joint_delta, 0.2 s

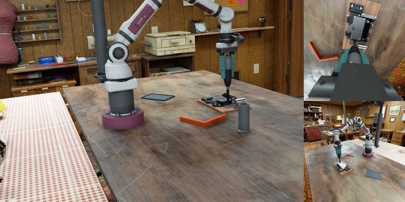R joints 5 37 84 -20 69 -120, 457 -44 150, 0 -2 -100, 99 11 0, 32. Camera -315 -1402 450, 29 92 -25, 95 -32 -7

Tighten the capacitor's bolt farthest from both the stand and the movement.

R501500498499502498468
